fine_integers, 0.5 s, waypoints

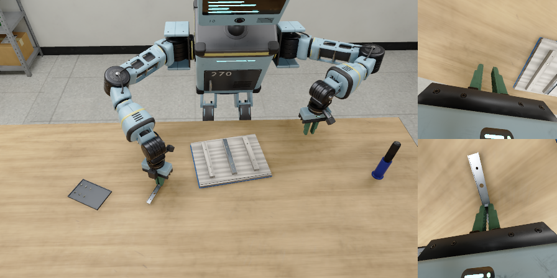R 563 -330 785, 0 0 -100, 42 91 0, 7. L 418 299 912, 0 0 -100, 14 -99 0, 20. Base. Camera 1347 -165 1871, -68 3 -73, 4 100 0
56335,-33017,78472,6790,30627,36,655,41825,29879,91191,31334,2266,-14,1955,0,0,0

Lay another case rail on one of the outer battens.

53129,-27907,85354,4189,31126,29,0,41800,29886,91217,31332,2266,-4,1955,0,-13,-1
